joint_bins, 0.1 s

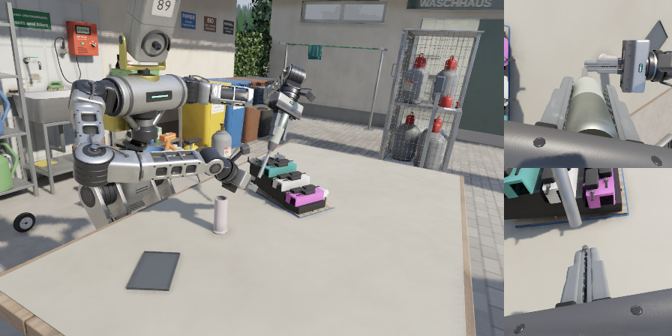R joints 64 35 -80 99 -93 34 -23, 473 33 119, 21 80 -56, 97 -26 -1, 2. L joints 83 40 -61 87 -77 90 23, 501 123 281, 4 -51 -86, -45 -78 44, 34. Torso joints 371. Base. Camera 963 -850 526, -46 83 -32, 86 51 7

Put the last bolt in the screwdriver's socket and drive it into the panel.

128 128 128 128 128 128 128 0 128 128 128 129 128 128 128 55 128 128 128 128
